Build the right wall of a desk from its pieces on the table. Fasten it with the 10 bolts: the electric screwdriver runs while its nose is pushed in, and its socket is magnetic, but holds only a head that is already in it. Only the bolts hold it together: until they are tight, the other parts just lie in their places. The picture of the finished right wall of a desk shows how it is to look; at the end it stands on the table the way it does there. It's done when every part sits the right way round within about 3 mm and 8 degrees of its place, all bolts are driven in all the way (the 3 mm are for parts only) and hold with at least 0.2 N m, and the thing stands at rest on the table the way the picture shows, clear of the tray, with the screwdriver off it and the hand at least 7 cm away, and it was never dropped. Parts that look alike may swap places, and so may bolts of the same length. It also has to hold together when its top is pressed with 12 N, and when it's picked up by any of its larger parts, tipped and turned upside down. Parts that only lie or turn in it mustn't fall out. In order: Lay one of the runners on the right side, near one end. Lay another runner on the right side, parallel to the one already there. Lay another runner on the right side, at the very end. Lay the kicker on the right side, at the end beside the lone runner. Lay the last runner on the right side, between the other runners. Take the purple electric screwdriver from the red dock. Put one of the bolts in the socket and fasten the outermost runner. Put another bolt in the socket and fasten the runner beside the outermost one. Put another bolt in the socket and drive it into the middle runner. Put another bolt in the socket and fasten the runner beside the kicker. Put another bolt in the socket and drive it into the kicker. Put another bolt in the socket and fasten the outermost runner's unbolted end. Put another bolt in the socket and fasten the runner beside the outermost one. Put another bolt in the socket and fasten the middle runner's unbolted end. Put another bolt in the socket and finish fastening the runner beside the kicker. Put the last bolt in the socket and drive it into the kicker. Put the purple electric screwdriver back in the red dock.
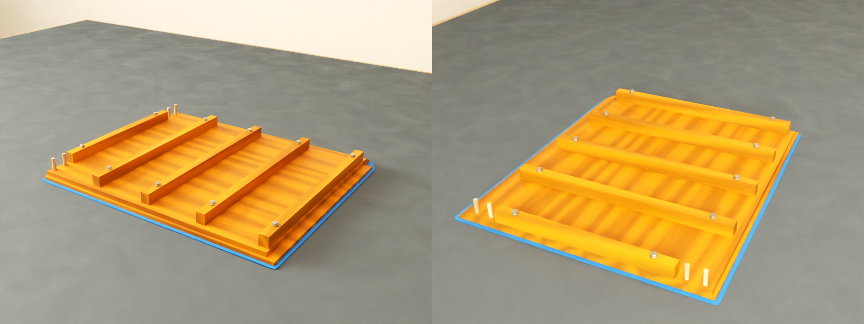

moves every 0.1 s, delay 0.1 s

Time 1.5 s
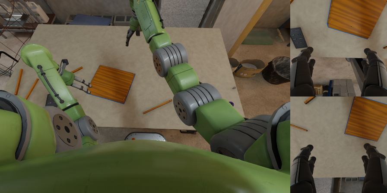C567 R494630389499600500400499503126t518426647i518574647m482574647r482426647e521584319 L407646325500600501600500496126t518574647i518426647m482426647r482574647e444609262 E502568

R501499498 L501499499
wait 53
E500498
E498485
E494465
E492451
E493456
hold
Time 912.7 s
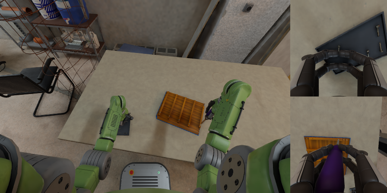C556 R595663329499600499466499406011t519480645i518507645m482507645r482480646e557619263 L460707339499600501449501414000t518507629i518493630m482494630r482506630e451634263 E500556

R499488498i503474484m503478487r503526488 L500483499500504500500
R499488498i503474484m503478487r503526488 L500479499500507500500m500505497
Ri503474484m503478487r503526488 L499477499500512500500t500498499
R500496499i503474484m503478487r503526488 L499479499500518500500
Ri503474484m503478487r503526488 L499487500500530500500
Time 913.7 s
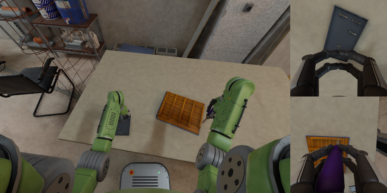C556 R595659328499600499466499406011t519480645i518507645m482507645r482480646e558617263 L459695339500600501402500480000t518507630i518493630m482494630r482506630e451629261 E500556

Ri503474484m503478487r503526488 L499499499500550500500
Ri503474484m503478487r503526488 L499499499500550500500e499492501
Ri503474484m503478487r503526488 L499500499500549500500
Ri503474484m503478487r503526488 L499500499500549500500
Ri503474484m503478487r503526488 L499500499500550500500
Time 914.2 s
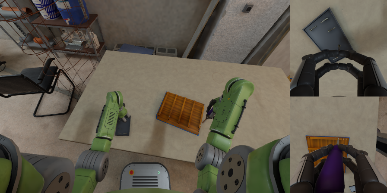C556 R595660328499600499466499406011t519480645i518507645m482507645r482480646e557618263 L459696340500600501423500564000t518507630i518493630m482494630r482506630e451628262 E500556

Ri503474484m503478487r503526488 L499499499501550500500
Ri503474484m503478487r503526488 L499499499501550500500
Ri503474484m503478488r503526488 L499500499500550500500
Ri503474484m503478488r503526488 L500499500500550500500
Ri503474484m503478488r503526488 L500500499500548500500e501491506
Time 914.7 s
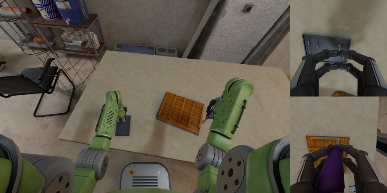C556 R595660328499600499466499406011t519480645i518507645m482507645r482480646e557618263 L459696340501600500494500600000t518507630i518493630m482494630r482506630e451625263 E500556

Ri503474484m503478488r503526488e501502501 L499499498500539500500
Ri503474484m503478488r503526488 L498497496500528500500
Ri503474484m503478488r503526488 L499496494500521500500
R498497499i503474484m503478488r503526488 L500492496500519500500
R492494505i503474484m503478488r503526488 L502491496500519500500
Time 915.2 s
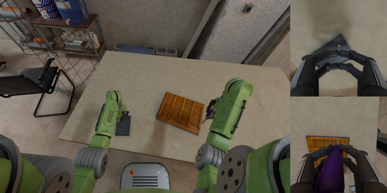C556 R595660328500600499466499406011t519480645i518507645m482507645r482480646e558619263 L459696340500600499562500578000t518507630i518493630m482494630r482506630e451623263 E500556

R484491513i503474484m503478488r503526488 L502490497500519500500
R478488521i503474484m503478488r503526488 L503489498500518500500
R474487526i503474484m503478488r503526488 L505488499501515500500
R472486528i503474484m503478488r503526488e498489518 L507489500503512502500
R471485527i503474484m503478488r503526488 L509491501506509504500
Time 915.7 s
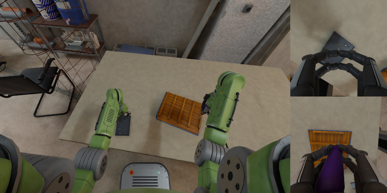C556 R587657337500600499466499406011t519480645i518507645m482507645r482480646e557617268 L461691339500600500584500554000t518507630i518493630m482494630r482506630e451621262 E500556

R469485525i503474484m503478488r503526488 L510492502510506505500
R467487524i503474484m503478488r503526488 L511496501512502506500
R465488522i503474484m503478488r503526488 L512498501514500507500
R462490519500499500500i503474484m503478488r503526488e491488515 L513501502515500508500
R461492515i503474484m503478488r503526488 L513502503516500508500
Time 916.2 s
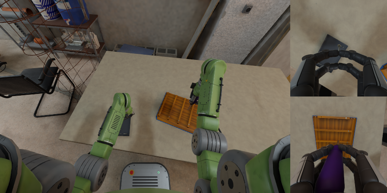C556 R571652350500600499466499406011t519480645i518507645m482507645r482480646e555613278 L467689341490598517589501546000t518507630i518494630m482494630r482506630e452622255 E500556

R461493512500499500500i503474484m503478488r503526489 L513503504516500508500
R461496507499499500500i503474484m503478488r503526489 L513505503515500508500
R461495505i503474484m503478488r503526488e487493507 L513504504516500507500
R460497502499499500500i503474484m503478488r503526488 L512504505516500507500
R460497501499498500500i503474484m503478488r503526488 L511503505515500508500
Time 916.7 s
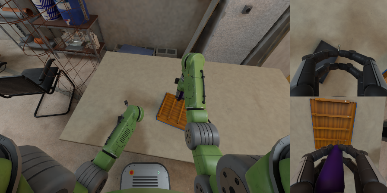C556 R551651356501600496468497405011t519480645i518507645m482507645r482480646e548610283 L473691344476587543589501547000t518507630i518494630m482494630r482506630e451627249 E500556

R459498500i503474484m503478488r503526489 L511503504515500508500
R458497500500499500500i503474484m503478488r503526489e485494505 L511504504516501508500e501513500
R458497499499499500500i503474484m503478488r503526488 L511505504516501508500
R459495497i503474484m503478488r503526488e485492504 L510503504516500508500
R459494496i503474484m503478488r503526488 L508502505515500508500
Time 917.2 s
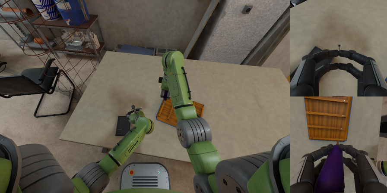C556 R529650357502600494470495405010t519480645i518507645m482507645r482480646e541607285 L479692347465567565589501546000t518507630i518494630m482494630r482506630e451631249 E500556

R457495495i503474484m503478488r503526489e484492503 L507502504515500508500
R457493495i503474484m503478488r503526489 L505502504515500508500
R458492494i503474484m503478488r503526488 L503503504515500508500
R459492494i503474484m503478488r503526488 L502502504516501508500
R459494493i503474484m503478488r503526488 L501502503516501508500
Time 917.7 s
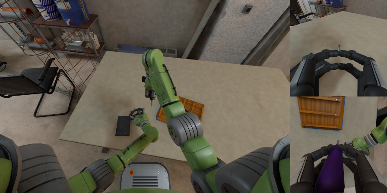C556 R507647355502600494470495405010t519481645i518507645m482507645r482480646e532603287 L482692350457542580588501547000t518507630i518494630m482494630r482506630e456635252 E500556

R460496494i503474484m503478488r503526489 L500502502515500508500
R462497495i503474484m503478488r503526489 L499502502514500507500e512509509
R468501499i503474484m503478488r503526488 L499501501511500506500
R474505502i503474484m503478488r503526488 L499500500509500505500
R483506502i503474484m503478488r503526489 L500499500506500503500
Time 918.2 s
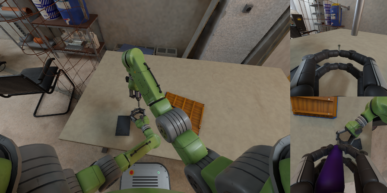C556 R487645353502600494470495405010t519481645i518507645m482507645r482480646e523601291 L482691352454514588589501546000t518507630i518494630m482494630r482506630e462638256 E500556

R491507501i503474484m503478488r503526489
R497505500i503474484m503478488r504526489 L501499499501500501500
Ri503474484m503478488r504526488
Ri503474484m504478488r504526489
Ri503474484m504478488r504526489 L500499499
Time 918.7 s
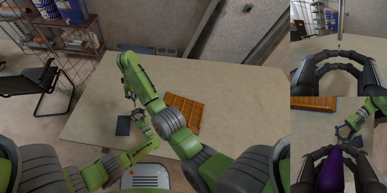C556 R482649354502600494470495405010t519481645i518507645m482507645r482480646e520603292 L483691352454508588589501546000t518507630i518494630m482494630r482506630e464638258 E500556

Ri503474484m504478488r504526489
R500498499500499500500i503474484m504478488r504526489
Ri503474484m504478488r504526489
Ri503474484m504478488r504526489
Ri503474484m504478488r504526489
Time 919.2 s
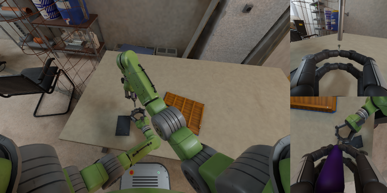C556 R482649354502600494471495404010t519481645i518507645m482507645r482480646e520603292 L483691352454508588589501546000t518507630i518494630m482494630r482506630e464638258 E500556

Ri503474484m504478488r504526489
Ri503474484m504478488r504526489
Ri503474484m504478488r504526489
Ri503474484m504478488r504526489
Ri503474484m504478488r504526489
Ri503474484m504478488r504526489
Ri503474484m504478488r504526489
Ri503474483m504478488r504526488
Ri503474483m504478488r504526488
Ri503474484m504478488r504526489
Ri503474484m504478488r504526489
Ri504474484m504478488r504526488
Ri504474484m504478488r504526488
Ri504474484m504478488r504526488
Ri504474484m504478488r504526489
Ri504474484m504478488r504526489
Rt498517493i504474484m504478488r504526488
Ri504474484m504478488r504526488
Ri504474483m504478488r504526488
Ri504474484m504478488r504526489 L501498499500497500500
Ri504474484m504478488r504526489 L501497500500493500500
Ri504474484m504478488r504526489 L502495500500490500500
Ri504474484m504478488r504526489 L502495500500489500500
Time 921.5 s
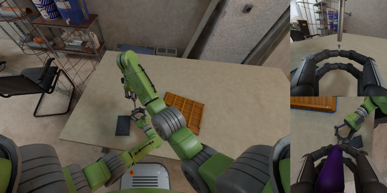C556 R482649355502600494471495404010t519481645i518507645m482507645r482480646e520603292 L483690352448508585585501552000t518507630i518494630m482494630r482506630e466638259 E500556

Ri504474484m504478488r504526489 L502495501500492500500
Ri504474484m504478488r504526488 L501496500
R500498498i504474484m504478488r504526488 L499497499
Ri504474484m504478488r504526489
Ri504474484m504478488r504526489 L500498499
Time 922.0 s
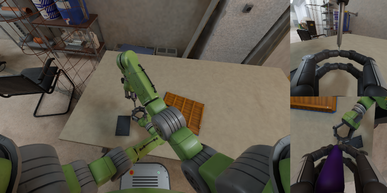C556 R482649354502600494471495404010t519481645i518507645m482507645r482480646e520603292 L482689353441508580580501559000t518507630i518494630m482494630r482506630e471636263 E500556

Ri504474484m504478488r504526489
Ri504474483m504478488r504526488 L500498500
Ri504474483m504478488r504526488
Ri504474484m504478488r504526489
Ri504474484m504478488r504526489 L501498499
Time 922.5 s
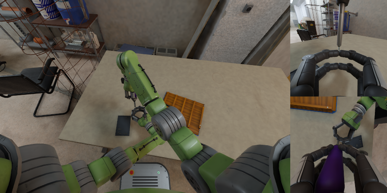C556 R482649354502600494471495404010t519481645i518507645m482507645r482480646e520603292 L482688353441508580581501559000t518507630i518494630m482494630r482506630e471636263 E500556

Ri504474484m504478488r504526489
Ri504474483m504478488r504526488
Ri504474483m504478488r504526488 L500499499
Ri504474484m504478488r504526488
Ri504474484m504478488r504526488
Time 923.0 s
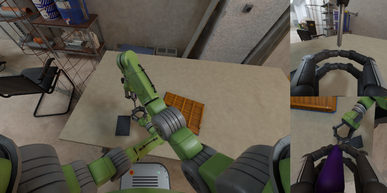C556 R482649354502600494471495404010t519481645i518507645m482507645r482480646e520603292 L483688353441508580581501559000t518507630i518494630m482494630r482506630e471636263 E500556

Ri504474484m504478488r504526489
Ri504474483m504478488r504526488
Ri504474483m504478488r504526488
Ri504474484m504478488r504526488
Ri504474484m504478488r504526488
Ri504474484m504478488r504526488
Ri504474483m504478488r504526488
Ri504474483m504478488r504526488 Lt500498500
Ri504474483m504478488r504526488
Ri504474484m504478488r504526488
Ri504474484m504478488r504526488
Ri504474483m504478488r504526488
Ri504474483m504478488r504526488
Ri504474483m504478488r504526488
Ri504474483m504478488r504526488
Ri504474483m504478488r504526488
Ri504474483m504478488r504526488
Ri504474483m504478488r504526488
Ri504474483m504478488r504526488
Ri504474483m504478488r504526488
Ri504474483m504478488r504526488
Ri504474483m504478488r504526488
Ri504474483m504478488r504526488
Ri504474483m504478488r504526488
Ri504474483m504478488r504526488
Ri504474483m504478488r504526488
Ri504474483m504478488r504526488
Ri504474483m504478488r504526488
Ri504474483m504478488r504526488
Ri504474483m504478488r504526488
Ri504474483m504478488r504526488
Ri504474483m504478488r504526488
Ri504474483m504478488r504526488
Ri504474483m504478488r504526488
Ri504474483m504478488r504526488
Ri504474483m504478488r504526488
Ri504474483m504478488r504526488
Ri504474483m504478488r504526488
Ri504474483m504478488r504526488
Ri504474483m504478488r504526488
Ri504474483m504478488r504526488
Ri504474483m504478488r504526488 Lt500498499
Ri504474483m504478488r504526488
Ri504474483m504478488r504526488
Ri504474483m504478488r504526488
Ri504474483m504478488r504526488
Ri504474483m504478488r504526488
Ri504474483m504478488r504526488
Ri504474483m504478488r504526488
Ri504474483m504478488r504526488
Ri504474483m504478488r504526488
Ri504474483m504478488r504526488
Ri504474483m504478488r504526488
Ri504474483m504478488r504526488
Ri504474483m504478488r504526488
Ri504474483m504478488r504526488
Ri504474483m504478488r504526488
Ri504474483m504478488r504526488
Ri504474483m504478488r504526488
Ri504474483m504478488r504526488
R500496499i504474483m504478488r504526488 L500500499
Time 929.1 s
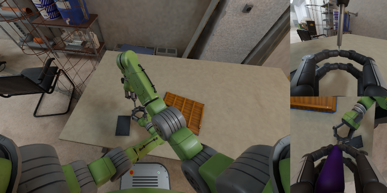C556 R482649354502600494471495404010t519481645i518507645m482507645r482480646e520603292 L483688353441508580581501559000t519506630i518494630m482494630r482506630e471636263 E500556

R500494499i504474483m504478488r504526488 L500501498
R500491500i504474483m504478488r504526488 L500503498
R500490500i504474483m504478488r504526488 L500505498
R500489500i504474483m504478488r504526488 L500505498i500504497m500506497r500494497
R506489501i504474483m504478488r504526488 L497505499498502499500t500499499i500503499
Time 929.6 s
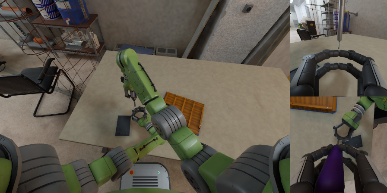C556 R482646355502600494471495404010t519481645i518507645m482507645r482480646e519601293 L483689353441508580580501559000t519505630i518495629m482494630r482506630e472636264 E500556

R517490505i504474483m504478488r504526488 L491502499494507497500t500501500i500500499m500502499r500498499
R529493509i504474483m504478488r504526488 L484500498490511494500t500505501i500495501m500497500r500504500
R539494513i504474483m504478488r504526488 L479498497488514492500t500506501i500493501m500494500r500506500
R545497518i504474483m504478488r504526488 L480497497487513488500m500495500
R547504523501500500500i504474483m504478488r504526488 L484498496487509483500t500505500i500494501m500494500r500506500
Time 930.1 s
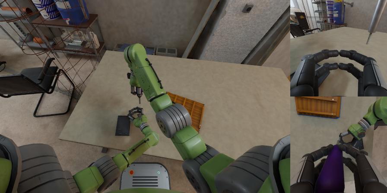C556 R493643359501600494471494404010t519481645i518507645m482507645r482480646e524599293 L477691353453523585588501548002t519509631i518492630m482491630r482508630e457637253 E500556

R548510527i504474483m504478488r504526488 L490498496487503478500
R547511529502500500500i504474483m504478488r504526488 L494498495486497475500t500504500i500495500m500495500r500505500
R545510529i504474483m504478488r504526488 L497498495485492474500t500503500
R542509527502500501500i504474484m504478488r504526488 L499500494484488474500t500504500i500496500m500496500r500504500
R540509526503500501500i504474484m504478488r504526488 L501500493484486474500i500497500m500497500r500504500
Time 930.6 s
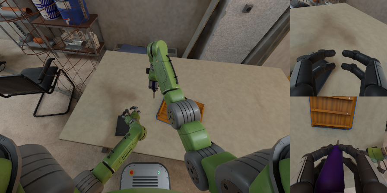C556 R517648373501600495471495404010t519481645i518506645m482507645r482480646e534600301 L472692351472558576585478548015t518516631i518484631m482484630r482515630e446632242 E500556

R540509527i504474484m504478488r504526488 L501500492483483474500t500503500i500496500m500497500r500504500
R540508528i504474484m504478488r504526488 L501500492482481475500t500503500i500496500m500497500r500504500
R541507528503500500500i504474483m504478488r504526488 L501500493482479478500t500503500m500497500
R537508525i504474484m504478488r504526488 L501501493481477481500t500504500i500497500m500496500r500503500
R528510518i504474484m504478488r504526488 L501501492479476483500i500497500r500503500
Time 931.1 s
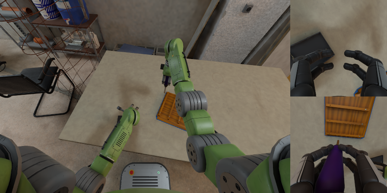C556 R538654387500600497471497404010t519481645i518506645m482507645r482480646e543599311 L472693347485587547551466579025t518520630i518479631m482480630r482521631e450628246 E500556

R517508511i504474484m504478488r504526489 L501502492478475484500t500504500i500497500m500496500r500503500
R508504504i504474484m504478488r504526489 L501504493478475486500i500497500r500503500
Ri504474484m504478488r504526488 L501508494480477490500m500497500
Ri504474484m504478488r504526488 L500514495485484494500t500501500i500498500r500502500
Ri504474484m504478488r504526489 L500516496491490496500m500499500
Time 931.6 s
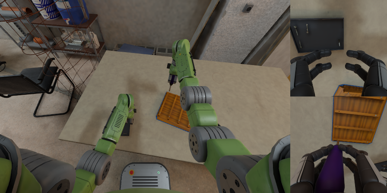C556 R547658393500600498471498404010t519481645i518506645m482507645r482480646e547598315 L473696342498600508505492600034t518525630i518475631m482475631r482525631e453626261 E500556

Ri504474484m504478488r504526489 L499511498
Ri504474484m504478488r504526489 L499504499499499500500
Ri504474484m504478488r504526488
Ri504474484m504478488r504526488
Ri504474484m504478488r504526489
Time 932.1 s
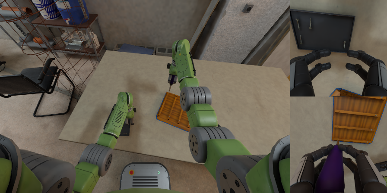C556 R547658393500600499471499404010t519481645i518506645m482507645r482480646e547598314 L473701341501600500495500600036t518526630i518474631m482474631r482526631e454626266 E500556

Ri504474484m504478488r504526489
Ri504474484m504478488r504526489
Ri504474484m504478488r504526488
R500498499i504474484m504478488r504526488
R500501498i504474484m504478488r504526489
R500504498i504474484m504478488r504526489
R500506498i504474484m504478488r504526488
R500506498i504474484m504478488r504526488
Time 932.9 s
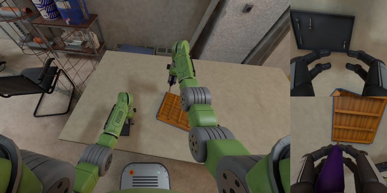C556 R547660393500600499471498404010t519481645i518506645m482507645r482480646e547599315 L473701341501600500496500600036t518526630i518474631m482474631r482526631e454626266 E500556

R499506498i504474484m504478488r504526488
R499504498i504474484m504478488r504526489
R499501499i504474484m504478488r504526489
R499500499i504474484m504478488r504526488
Ri504474484m504478488r504526488
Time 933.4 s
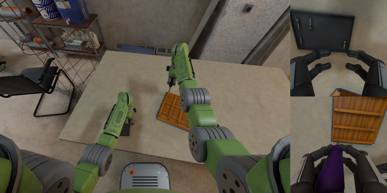C556 R546663393500600499471499404010t519481645i518506645m482507645r482480646e547600314 L473701341501600500496500600036t518526630i518474631m482474631r482526631e454626266 E500556

R500498498i504474484m504478488r504526488
Ri504474484m504478488r504526489
Ri504474484m504478488r504526489
Ri504474484m504478488r504526488
Ri504474484m504478488r504526488
Ri504474484m504478488r504526488
Ri504474484m504478488r504526489
Ri504474484m504478488r504526489
Ri504474484m504478488r504526488
Ri504474484m504478488r504526488
Ri504474484m504478488r504526488
Ri504474484m504478488r504526489
Ri504474484m504478488r504526489
Ri504474484m504478488r504526488
Ri504474484m504478488r504526488
Ri504474484m504478488r504526488
Ri504474484m504478488r504526489
Ri504474484m504478488r504526489
Ri504474484m504478488r504526488
Ri504474484m504478488r504526488
Ri504474484m504478488r504526488
Ri504474484m504478488r504526488
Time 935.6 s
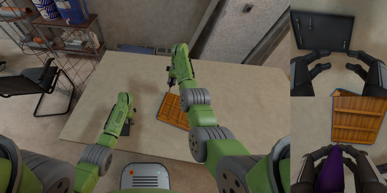C556 R546663393500600499471499404010t519481645i518506645m482507645r482480646e547600314 L473701341501600500496500600036t518526630i518474631m482474631r482526631e454626266 E500556

Ri504474484m504478488r504526488
Ri504474484m504478488r504526488
Ri504474484m504478488r504526488
Ri504474484m504478488r504526488
Ri504474484m504478488r504526488
Ri504474484m504478488r504526488
Ri504474484m504478488r504526488
Ri504474484m504478488r504526489
Ri504474484m504478488r504526489
Ri504474484m504478488r504526488
R500498501i504474484m504478488r504526488
R500498505i504474484m504478488r504526488
R500498506i504474484m504478488r504526488
R500498504i504474484m504478488r504526488
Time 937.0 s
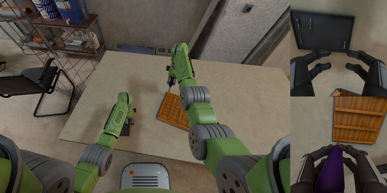C556 R546663395500600499471499404010t519481645i518506645m482507645r482480645e547599316 L473701341501600500496500600036t518526630i518474631m482474631r482526631e454626266 E500556

R499499501i504474484m504478488r504526488
R499499499i504474484m504478488r504526488
R500500498i504474484m504478488r504526488
R500501498i504474484m504478488r504526488
R500502498i504474484m504478488r504526488
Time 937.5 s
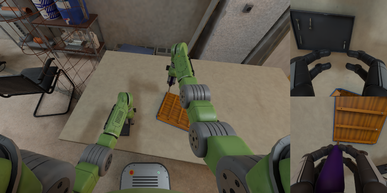C556 R547664396500600499471499404010t519481645i518506645m482507645r482480645e547598317 L473701341501600500496500600036t518526630i518474631m482474631r482526631e454626266 E500556

R500501499i504474484m504478488r504526488
R500501499i504474484m504478488r504526488
Ri504474484m504478488r504526488
R499499498i504474484m504478488r504526488
R499500498i504474484m504478488r504526488
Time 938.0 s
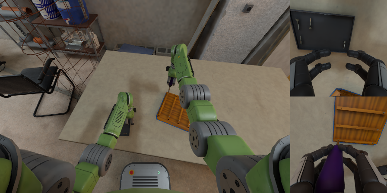C556 R547666396500600499471499404010t519481645i518506645m482507645r482480645e547599317 L473701341501600500496500600036t518526630i518474631m482474631r482526631e454626266 E500556

R500500498i504474484m504478488r504526488
R500499498i504474484m504478488r504526488
R500499498i504474484m504478488r504526488
R500500498i504474484m504478488r504526488
Ri504474484m504478488r504526488
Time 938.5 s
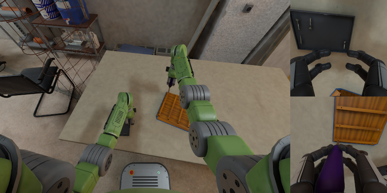C556 R546667396500600499471499404010t519481645i518506645m482507645r482480645e547599317 L473701341501600500496500600036t518526630i518474631m482474631r482526631e454626266 E500556

R500499498i504474484m504478488r504526489
R500499498i504474484m504478488r504526489
R500500498i504474484m504478488r504526488
R500500499i504474484m504478488r504526488
Ri504474484m504478488r504526488
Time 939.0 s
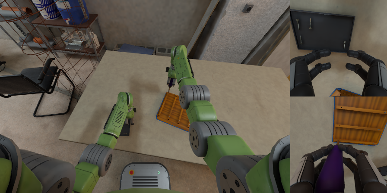C556 R547668396500600499471499404010t519481645i518506645m482507645r482480646e547599317 L473701341501600500496500600036t518526630i518474631m482474631r482526631e454626266 E500556

R499499498i504474484m504478488r504526489
R500498498i504474484m504478488r504526488
Ri504474484m504478488r504526488
Ri504474484m504478488r504526488
Ri504474484m504478488r504525489
Ri504474484m504478488r504525489e500507501
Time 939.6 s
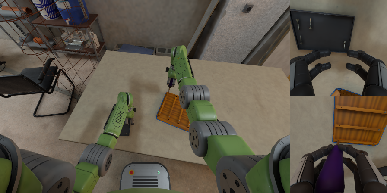C556 R547668396500600499471498404010t519481645i518506645m482507645r482480646e547599317 L473701341501600500496500600036t518526630i518474631m482474631r482526631e454626266 E500556

Ri504474484m504478488r504526488 Le500497503
R499499498i504474484m504478488r504526488
R499497499501501500500i504474484m504478488r504526488
R500501497i504474484m504478488r504526488
R500498499i504474484m504478488r504526488
